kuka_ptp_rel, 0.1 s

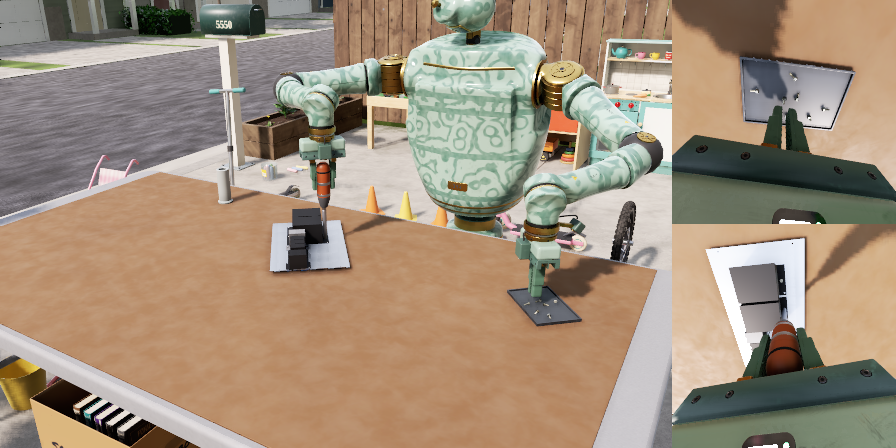R joints 94 52 -85 111 122 -111 50, 476 -238 161, 1 0 -100, -71 70 0, 35. L joints 70 51 -70 85 103 -102 9, 536 337 36, 0 0 -100, 81 58 0, 7. Torso joints 268. Base. Camera 1736 634 662, -77 -51 -37, -54 84 -3

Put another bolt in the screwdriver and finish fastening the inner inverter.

R: PTP_REL {A1 -0.07, A2 -0.10, A3 0.00, A4 -0.15, A5 -0.08, A6 0.03, A7 -0.07}
R: GRIP(0.0)
L: PTP_REL {A1 -0.01, A2 -0.02, A3 0.01, A4 -0.05, A5 0.00, A6 0.01, A7 -0.04}
L: GRIP(8.6)
